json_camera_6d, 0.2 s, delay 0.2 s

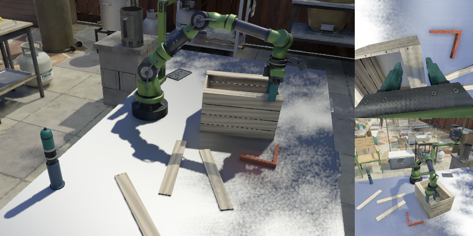R 366 -92 1237, -3 86 51, -15 50 -85, 56. Camera 745, 3 -86 -51
{"arm": {"position": [0.366, -0.092, 1.237], "rotation": [0.988, 0.106, -0.116, -0.154, 0.503, -0.850], "gripper": 0.056}}

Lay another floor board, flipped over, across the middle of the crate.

{"arm": {"position": [0.366, -0.108, 1.227], "rotation": [0.987, 0.105, -0.119, -0.156, 0.502, -0.851], "gripper": 0.056}}
